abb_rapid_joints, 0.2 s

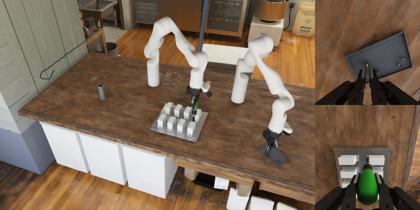R joints 39 45 -18 63 13 74 34, 459 103 193, 0 0 -100, 100 -2 0, 34. L joints -12 46 27 96 -27 45 -66, 501 564 41, 0 0 -100, 89 45 0, 8. Camera 1689 368 1190, -72 -30 -62, -36 93 -3
T_ROB_R: MoveAbsJ [38.9,44.7,-17.7,63.0,12.6,74.0,33.5], vmax, fine, tool0;
T_ROB_R: g_MoveTo 34.3;
T_ROB_L: MoveAbsJ [-11.6,46.3,26.6,95.6,-27.1,44.6,-65.9], vmax, fine, tool0;
T_ROB_L: g_MoveTo 7.9;

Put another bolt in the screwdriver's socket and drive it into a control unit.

T_ROB_R: MoveAbsJ [38.7,44.8,-17.7,64.1,12.6,72.7,33.4], vmax, fine, tool0;
T_ROB_R: g_MoveTo 24.5;
T_ROB_L: MoveAbsJ [-10.7,47.2,28.1,95.5,-29.2,44.7,-71.2], vmax, fine, tool0;
T_ROB_L: g_MoveTo 9.0;
